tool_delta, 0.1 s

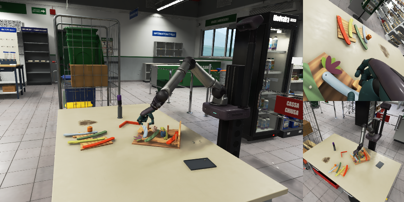R -24 483 1380, 3 100 4, -100 3 3, 23, tips 16 20 106, 17 73 107, 6 43 74, -10 40 66, -22 39 59. Base. Camera 573, 1 22 98, 100 -3 0

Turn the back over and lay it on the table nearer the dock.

R499500500500500500501t500500500i499501500m500500500r500500500l500500500 B500505500
